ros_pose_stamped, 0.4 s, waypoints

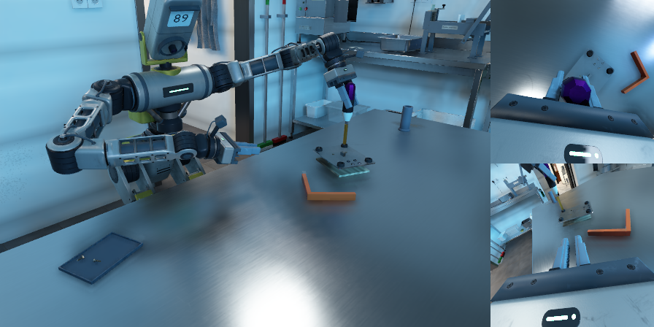R 458 21 112, 26 94 -22, 95 -29 -11, 12. L 521 396 191, 51 5 -86, 9 -100 0, 32. Base. Camera 1217 -691 521, -68 61 -40, 67 75 0
right_pose: {position: {x: 0.4585, y: 0.0206, z: 0.1119}, orientation: {x: -0.647, y: -0.437, z: -0.477, w: 0.405}}
right_gripper: {position: 0.0122}
left_pose: {position: {x: 0.5208, y: 0.3965, z: 0.1906}, orientation: {x: -0.963, y: -0.042, z: -0.264, w: 0.014}}
left_gripper: {position: 0.0324}
base: {forward: 0.0000, left: 0.0000, turn_left: 0.000}

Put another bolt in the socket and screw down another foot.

right_pose: {position: {x: 0.4692, y: -0.0698, z: 0.0990}, orientation: {x: -0.817, y: -0.241, z: -0.281, w: 0.443}}
left_pose: {position: {x: 0.5207, y: 0.3964, z: 0.1838}, orientation: {x: -0.964, y: -0.043, z: -0.263, w: 0.011}}
left_gripper: {position: 0.0224}
